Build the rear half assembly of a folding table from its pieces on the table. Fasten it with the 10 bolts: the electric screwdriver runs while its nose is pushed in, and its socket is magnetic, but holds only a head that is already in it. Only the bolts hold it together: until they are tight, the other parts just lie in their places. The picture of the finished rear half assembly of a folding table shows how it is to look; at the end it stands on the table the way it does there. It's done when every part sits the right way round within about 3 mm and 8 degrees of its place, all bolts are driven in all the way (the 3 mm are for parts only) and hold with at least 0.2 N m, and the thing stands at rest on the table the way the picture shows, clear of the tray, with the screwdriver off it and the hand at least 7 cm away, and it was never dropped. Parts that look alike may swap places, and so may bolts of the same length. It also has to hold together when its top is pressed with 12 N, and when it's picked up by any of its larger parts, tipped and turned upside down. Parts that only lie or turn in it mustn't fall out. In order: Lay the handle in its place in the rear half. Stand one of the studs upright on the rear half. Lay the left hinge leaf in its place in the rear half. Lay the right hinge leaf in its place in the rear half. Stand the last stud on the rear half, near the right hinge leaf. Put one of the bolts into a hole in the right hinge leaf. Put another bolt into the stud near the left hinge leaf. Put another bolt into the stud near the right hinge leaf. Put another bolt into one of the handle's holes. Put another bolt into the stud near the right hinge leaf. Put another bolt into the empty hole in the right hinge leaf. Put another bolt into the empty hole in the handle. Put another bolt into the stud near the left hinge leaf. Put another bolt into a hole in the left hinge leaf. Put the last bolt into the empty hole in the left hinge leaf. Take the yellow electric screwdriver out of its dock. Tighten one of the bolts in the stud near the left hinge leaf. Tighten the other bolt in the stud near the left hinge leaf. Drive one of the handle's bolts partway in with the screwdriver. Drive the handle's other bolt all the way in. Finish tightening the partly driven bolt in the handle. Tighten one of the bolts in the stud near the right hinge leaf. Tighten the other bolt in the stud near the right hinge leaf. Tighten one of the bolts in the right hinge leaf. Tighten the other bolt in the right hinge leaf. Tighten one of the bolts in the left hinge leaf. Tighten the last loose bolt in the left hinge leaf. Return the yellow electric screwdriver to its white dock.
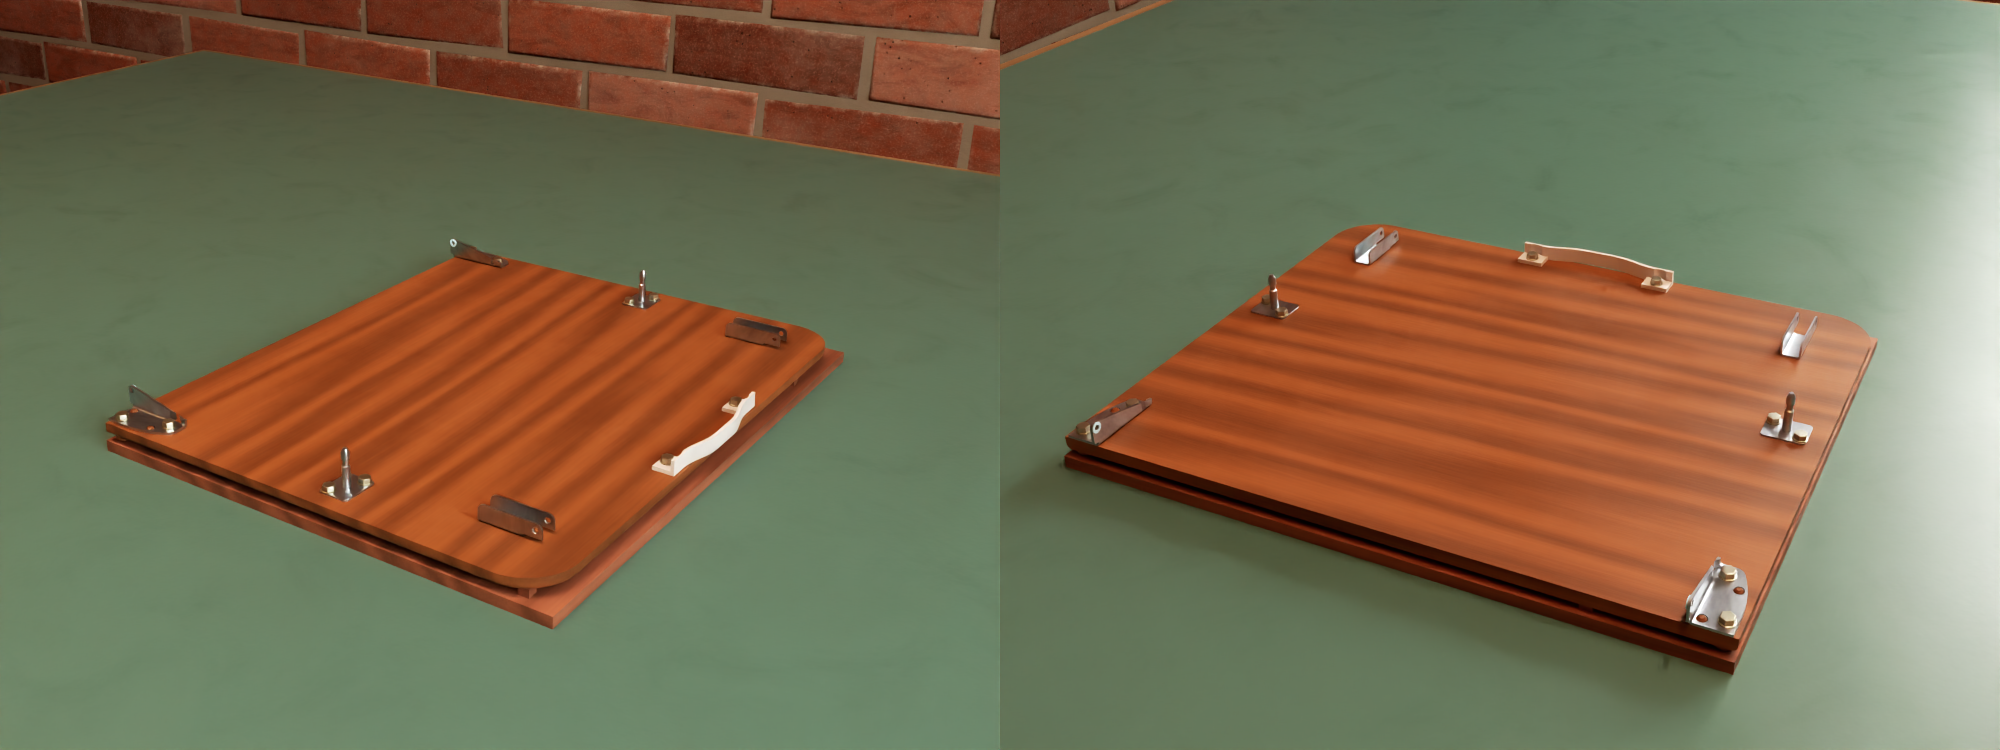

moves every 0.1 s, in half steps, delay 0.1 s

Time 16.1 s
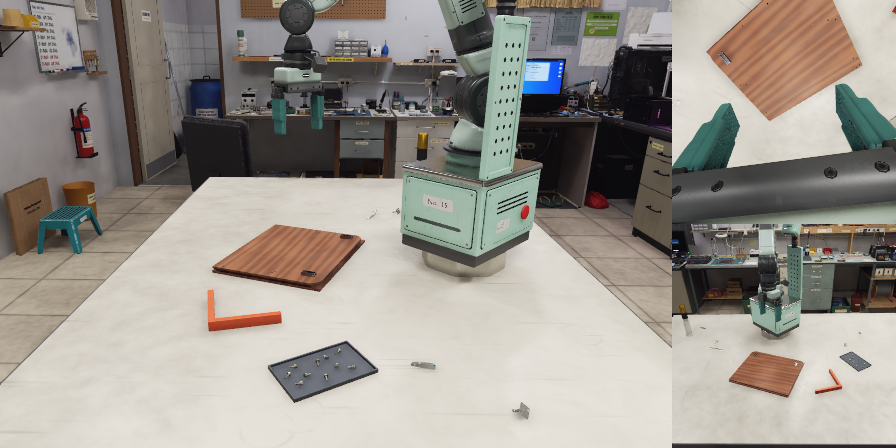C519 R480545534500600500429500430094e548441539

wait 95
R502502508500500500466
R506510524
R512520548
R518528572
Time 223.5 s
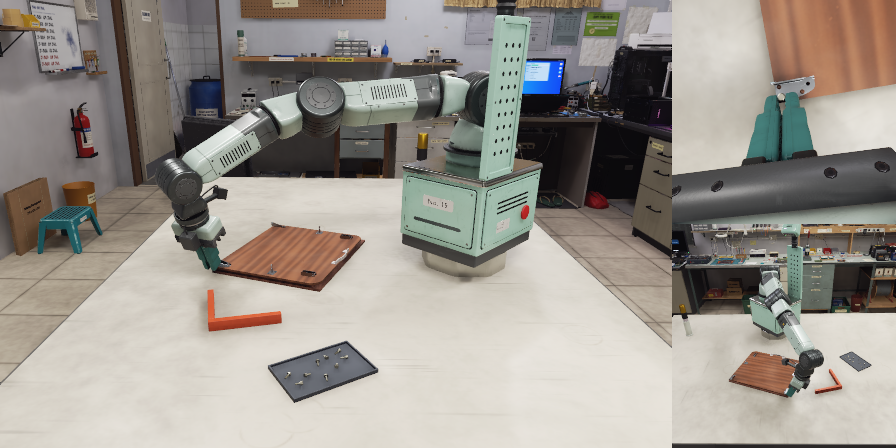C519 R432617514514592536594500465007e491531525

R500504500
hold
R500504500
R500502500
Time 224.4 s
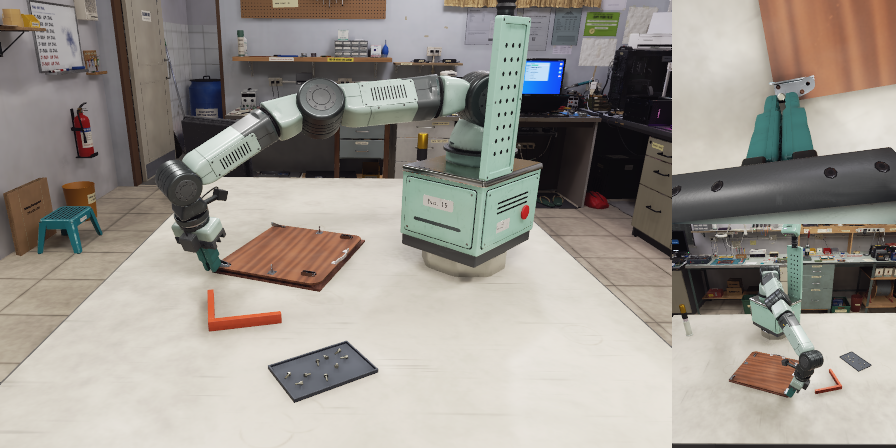C519 R432618514514592536594500465007e491532525

R499500498500500500514
R502500499500500500504
R502498499
R500488500
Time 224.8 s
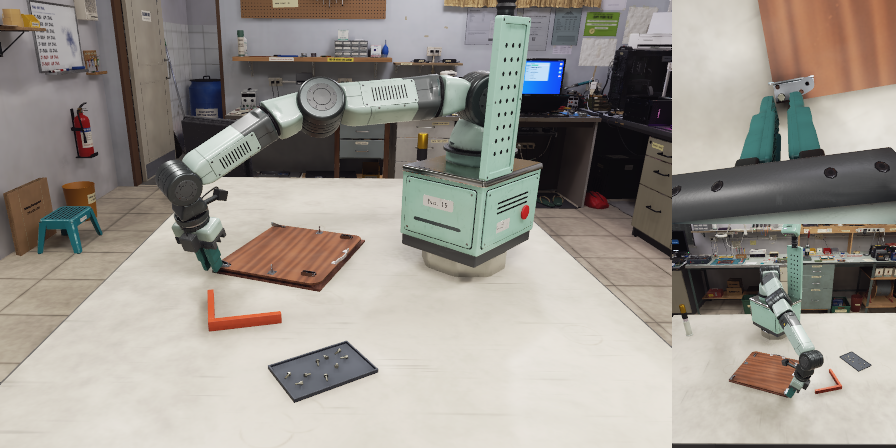C519 R432618513514592536594500465016e492531524

R499478498
R497472495
R494472489
R496478488
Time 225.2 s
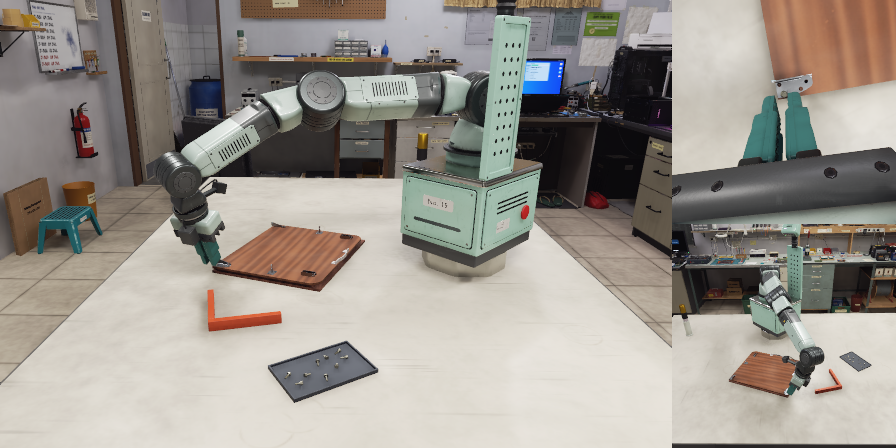C519 R432613513514592536594500465011e491528525

R497486490
R498492496
hold
hold
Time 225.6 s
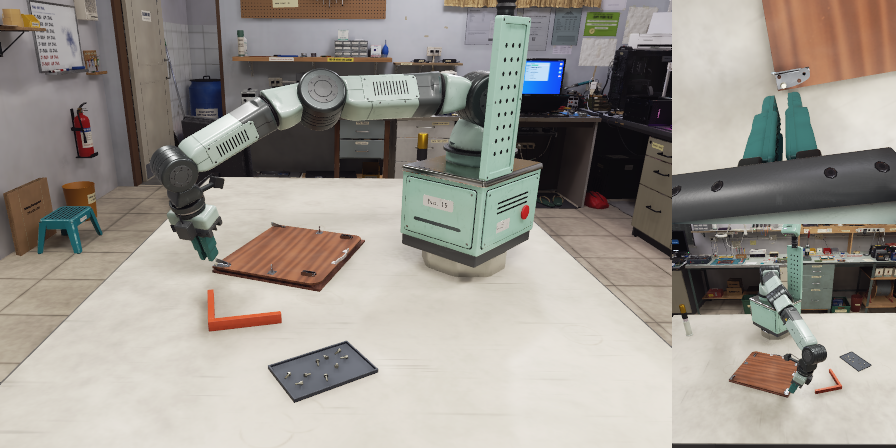C519 R431610511514592536594500465011e492527523

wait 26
R501498497
R507488492498500501500
R518478483496502502500
R537478460488508504500
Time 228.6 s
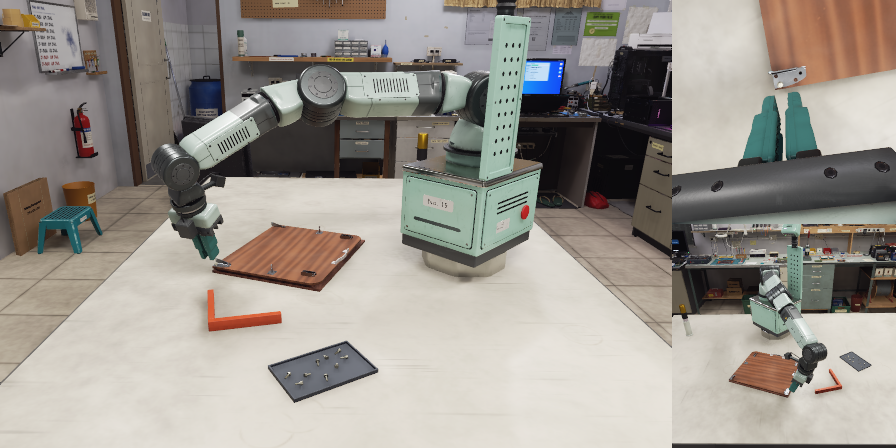C519 R432608510513593535594500465011e492525524

R560486434481512508500
R570490424480514509500e507428526
R570492424480514509500
R546494450487510505500e509456500
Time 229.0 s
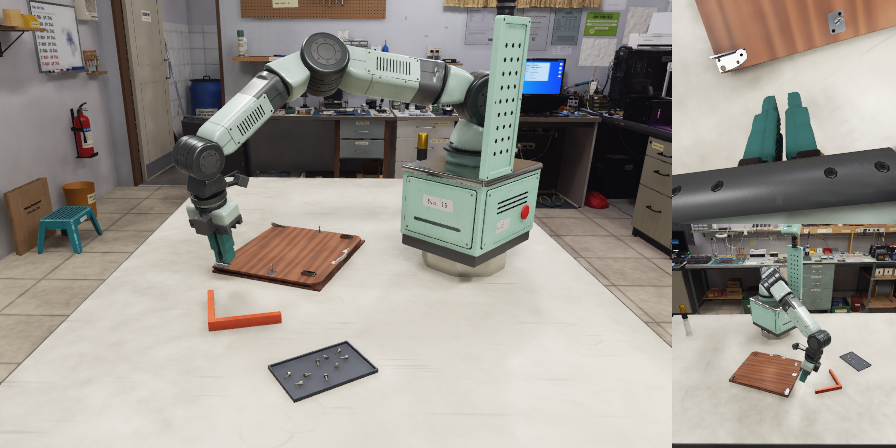C519 R445606496510597523590501457011e492510529

R521498480494504501500e510470481
Re508482473
Re509484470
R512498484496502502503e514472467
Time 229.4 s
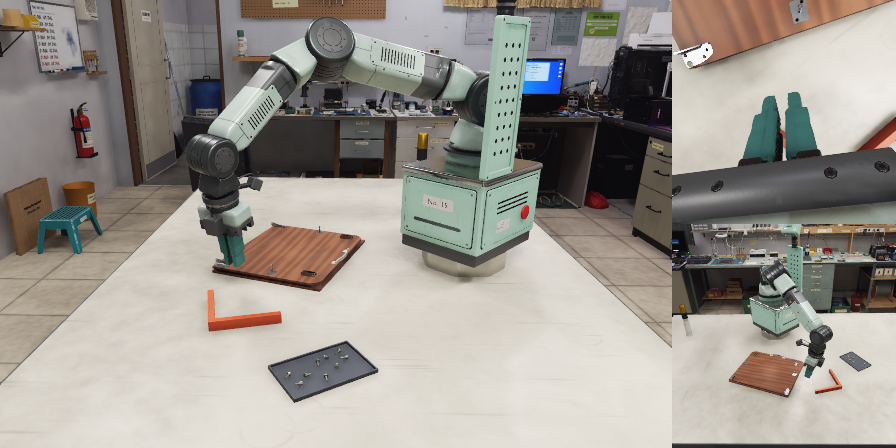C519 R449605492509598518589500454011e495502526

R543496452488508507500
R565496427482512509500
R575498419481514510496
R575500419481514510500
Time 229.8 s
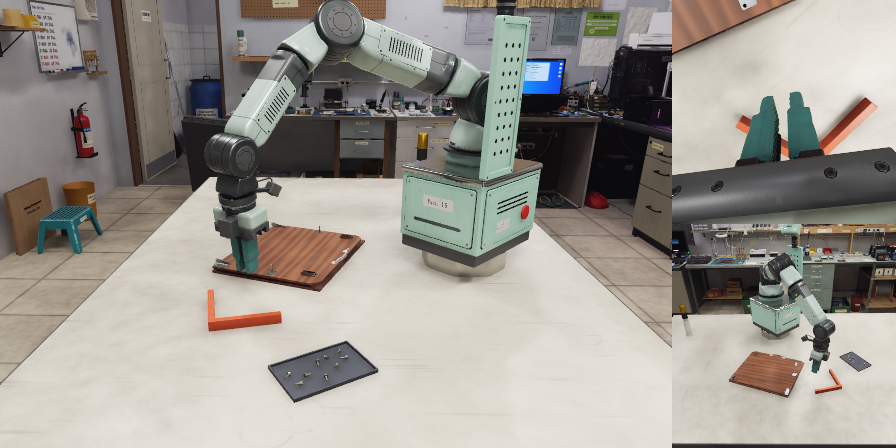C519 R459605480505600509586500448014e499494520

R574500422479516511500
R574502422482516512500
R575504419482514514500
R575506419482514514500
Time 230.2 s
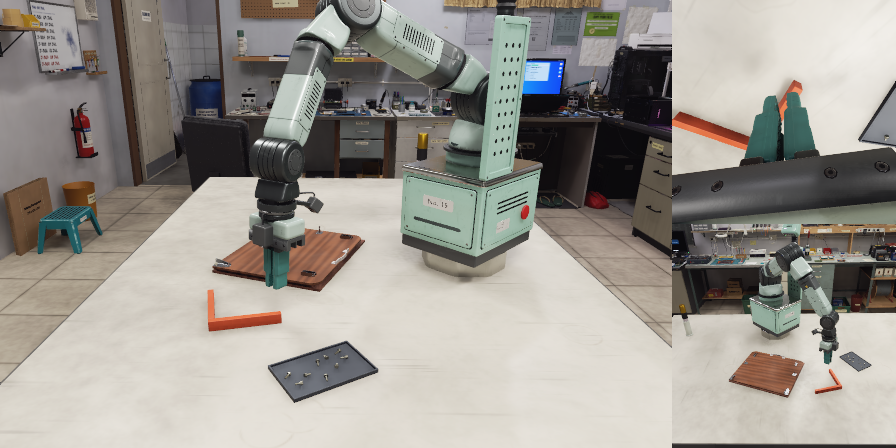C519 R475605463495600494579500439009e505485512

R570508424484514513500
R572508423484514513500
R568508427484512513500
R558508439488512511500
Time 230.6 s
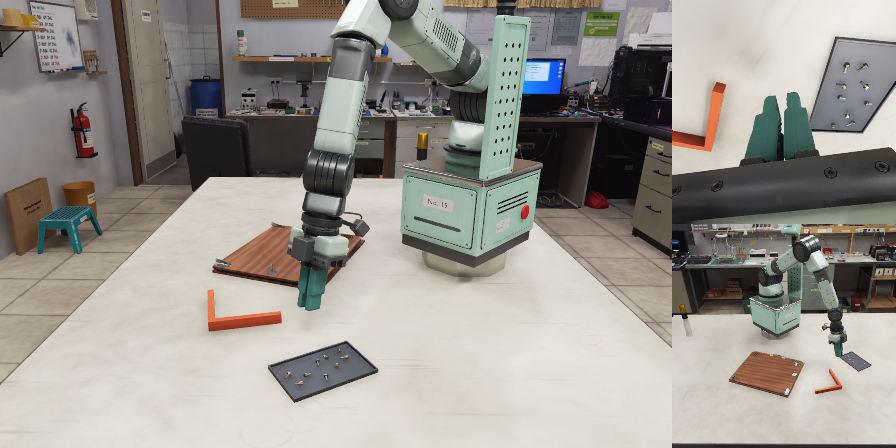C519 R491607446484597483572500431009e520479492

R548508449490510510500
R537506462493508508500
R524504473496504505500
R514504484497502504500
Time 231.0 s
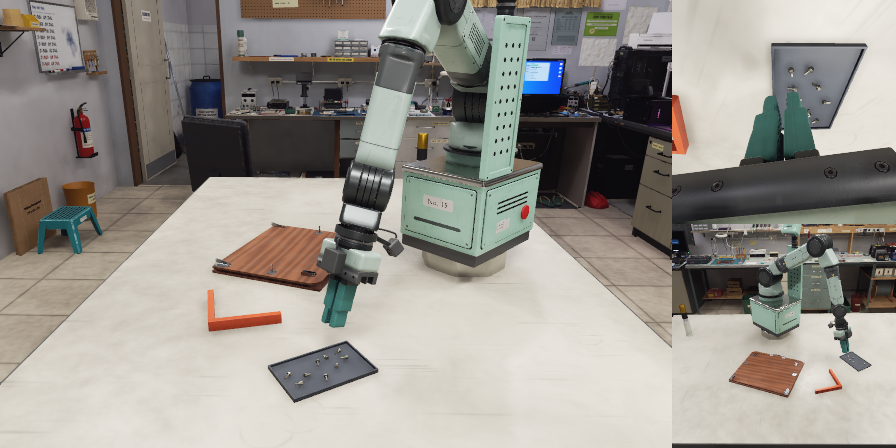C519 R500609436476595478568500426009e538479475

hold
R502500499
hold
hold
hold
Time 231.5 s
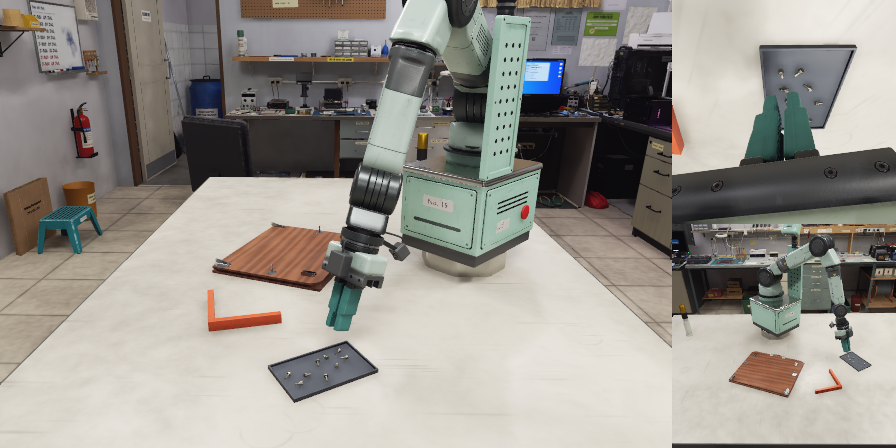C519 R501609434475594477567500426009e541480472

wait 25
R500502500498500501500
hold
R500500500498500501500
hold
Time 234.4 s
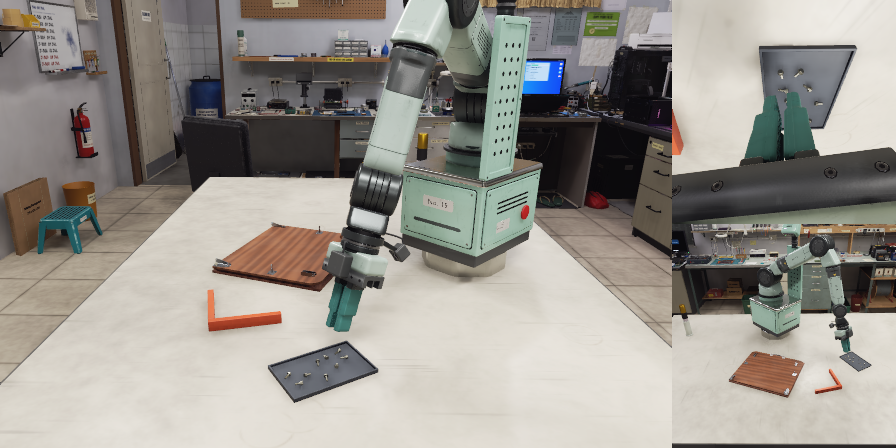C519 R501609434474594477567500426009e542480472

R500500500499500503500
hold
R502502499498500501500
R502500499500500500500
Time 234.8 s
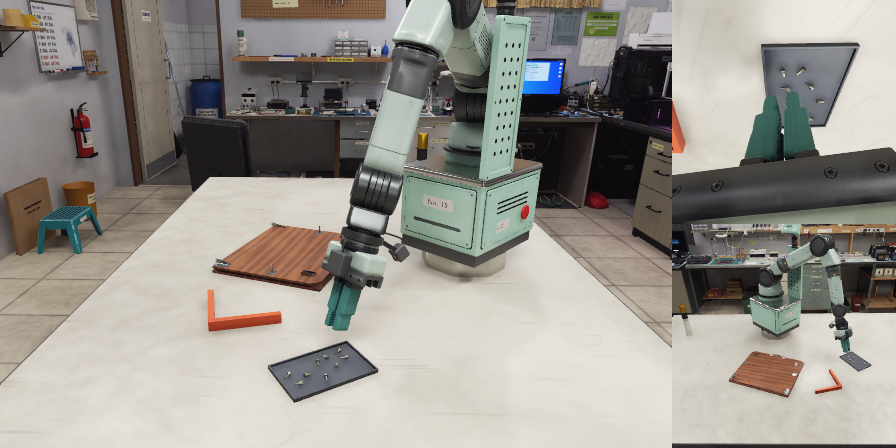C519 R501609435473593476567500425009e543480471

hold
hold
hold
hold
R500500500
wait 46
R500500500500500500503
R501500497502496499500
R502500495504490495500
R499500489509482491500
R500500487510474490500
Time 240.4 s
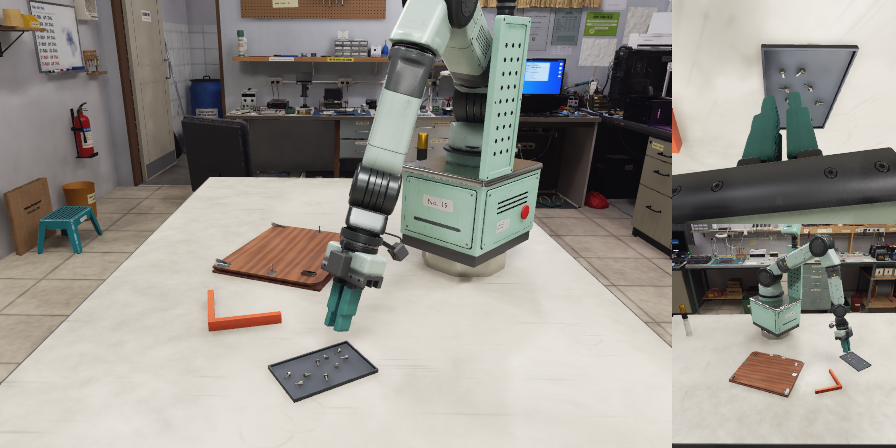C519 R501609434475594477569500428012e540480473

R498498483510470490500
R499498480511466492500
R496498480511464494500
R496500480509464495500
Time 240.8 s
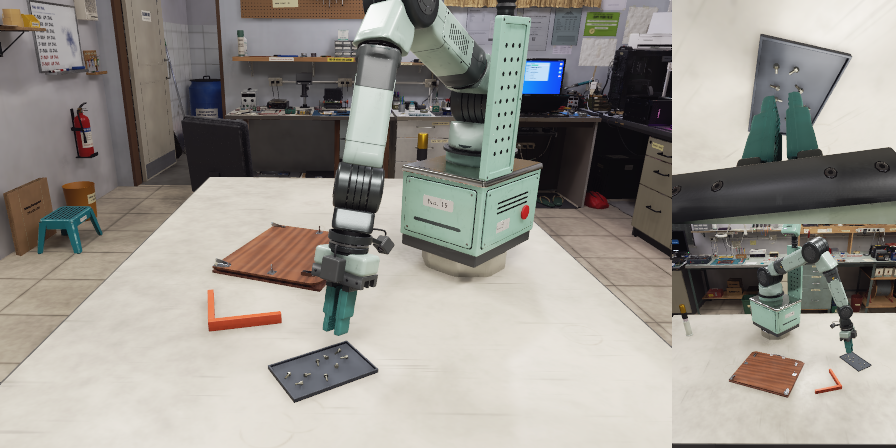C519 R501609431487597481583501445012e525483483

R496500480507464496500
R496500480504462498500
R495500478499462498500
R495502478496464500500
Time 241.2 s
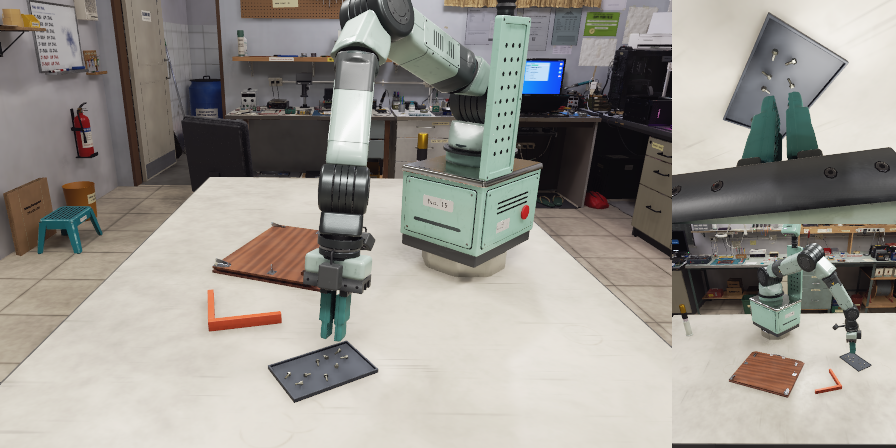C519 R500609427493598484594501466012e517489488

R497502477492464502500
R496502475489464501500
R494500476488466499500
R496500480487468500500
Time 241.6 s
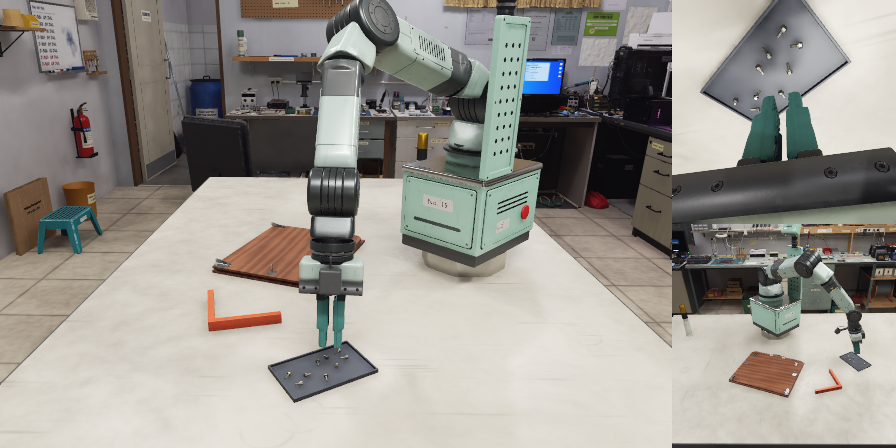C519 R499609421499597478600500497012e511495492

R498500483487474500500
R499500485487478498500
R498502488492484498500
R499502494495490498500
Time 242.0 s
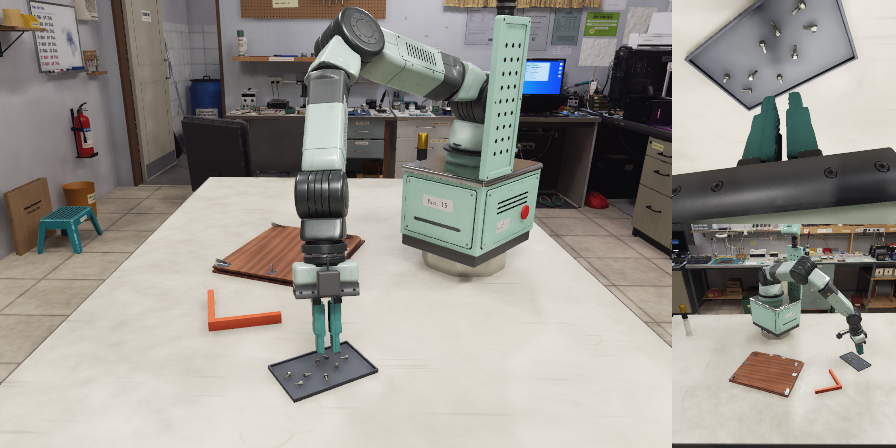C519 R498609417505595469598500518012e505501497

R500500496
R499498498497498499500
hold
hold
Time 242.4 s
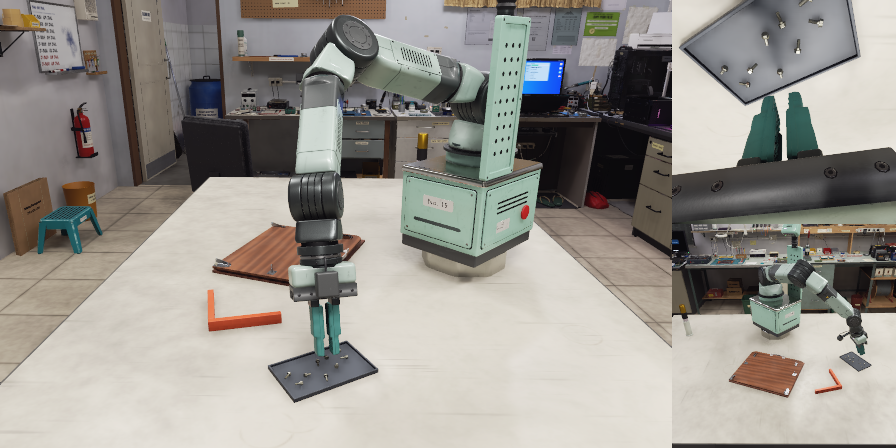C519 R498609416508594467597500523012e503503499

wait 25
R500502500
R500504500495500498500
R500506500487500498500
R500510500477500494500
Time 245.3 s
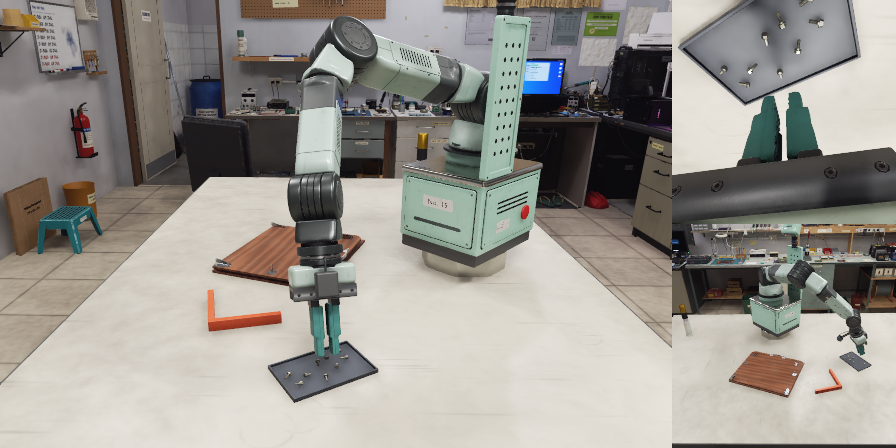C519 R498609416508593465597500523012e503503500

R502512499468500492500
R499514498466500491500
R499514498464498492500
R500512500464498492500
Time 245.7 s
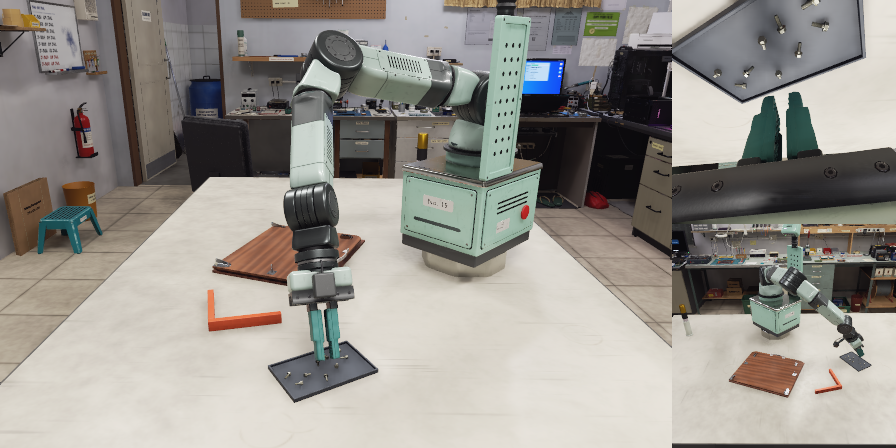C519 R498612416513584447597500523012e497511510

R501510502466500491500
R500508500471500493500
R498508501477500494500
R498508501482500496500
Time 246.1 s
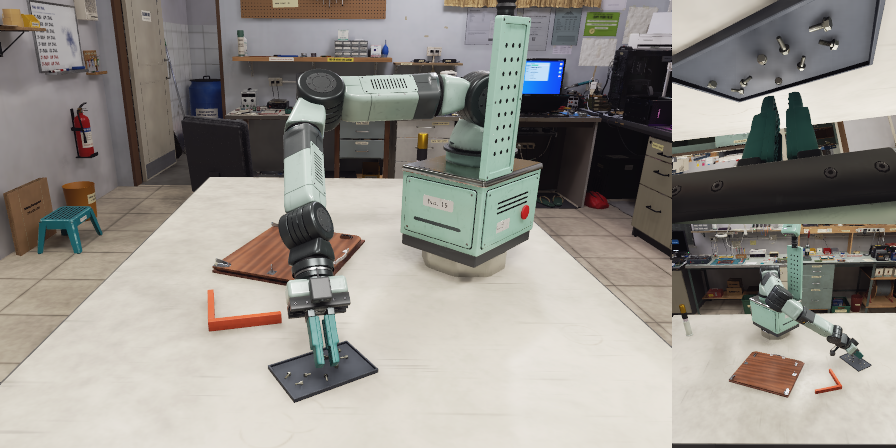C519 R498614416517568428597500524012e491529526

R500512500486500496500
R500514500
R498516501497500499500
R500510500
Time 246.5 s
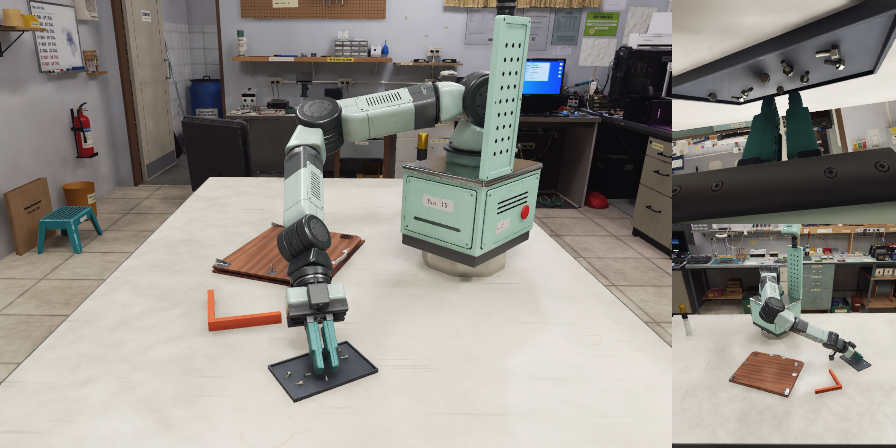C519 R498617416519560422597500524012e492542533

hold
hold
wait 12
R500500500500500500497
hold
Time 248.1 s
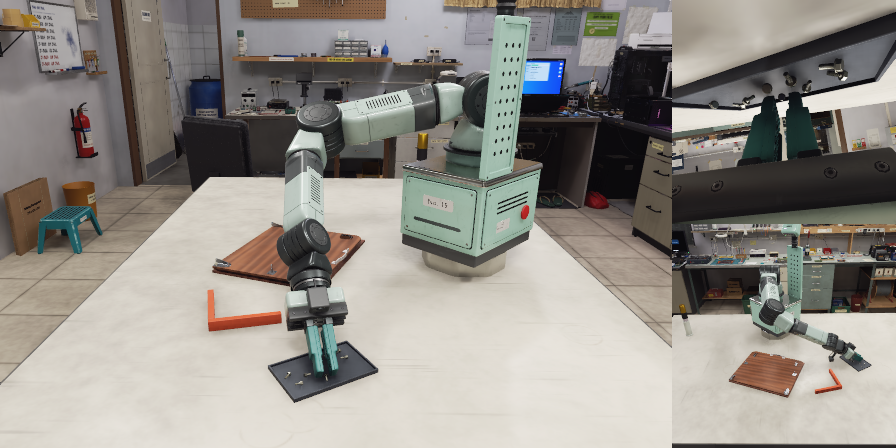C519 R498618416519560422597500524012e492544534

R500500500500500500508
R500500500500500500497
R500500500500500500497
hold
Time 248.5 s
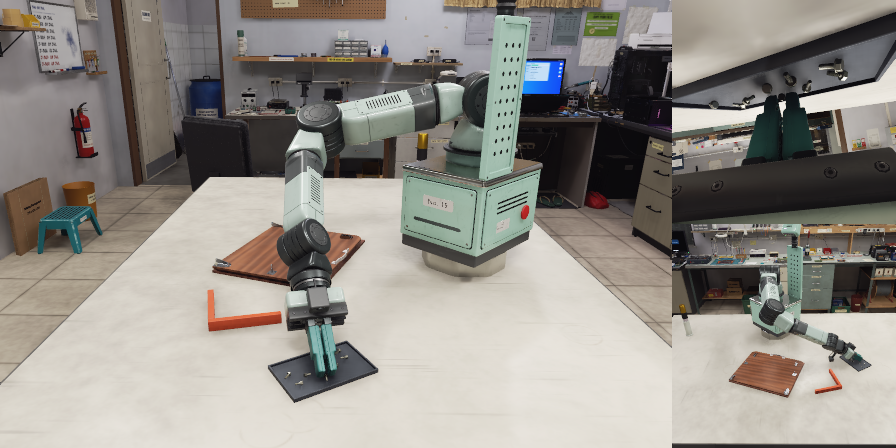C519 R498618416519560422597500524007e492544534

hold
hold
R500500500500500500496
R500500500500500500497
hold
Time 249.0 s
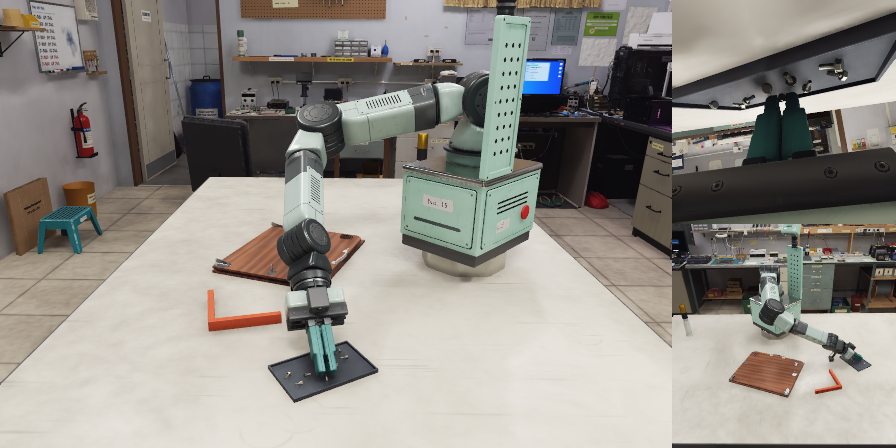C519 R498618416519560422597500524006e492544534

hold
R500500500500500500508
hold
hold
hold
R500500500500500500508
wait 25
R500490500503500501500
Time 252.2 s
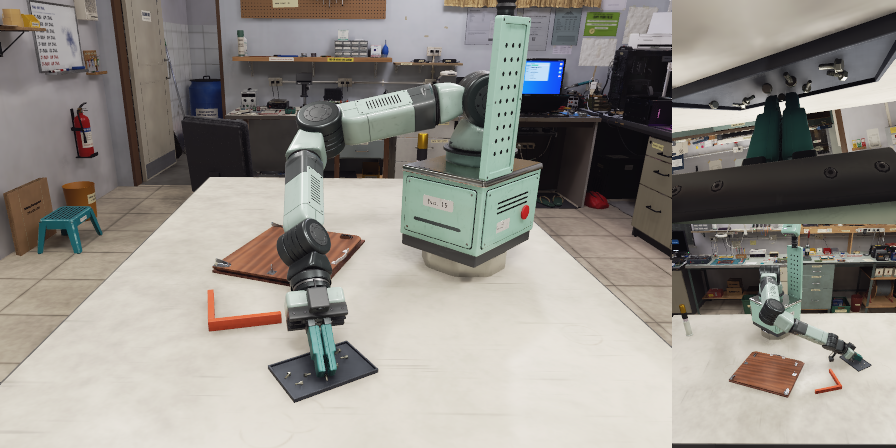C519 R498618416519560422597500524007e492544534

R501476497505500502500
R503472496516500505500
R504480498529500507500
R500482500534500509500
